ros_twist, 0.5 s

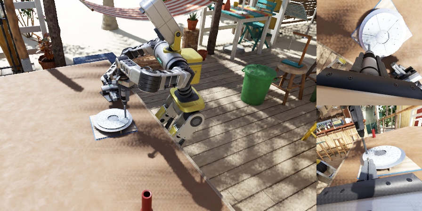R 379 -33 81, -14 98 -12, 99 14 0, 2. L 341 117 172, 0 1 -100, 62 -79 -1, 33. Base. Camera 498 1232 873, -25 -79 -55, -96 28 4

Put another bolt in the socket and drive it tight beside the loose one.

right_twist: {linear: {x: 0.000, y: 0.000, z: 0.000}, angular: {x: 0.00, y: 0.00, z: 0.00}}
right_gripper: {position: 0.000}
left_twist: {linear: {x: 0.000, y: 0.000, z: 0.000}, angular: {x: 0.00, y: 0.00, z: 0.00}}
left_gripper: {position: 0.023}
cmd_vel: {linear: {x: 0.000, y: 0.000}, angular: {z: 0.000}}
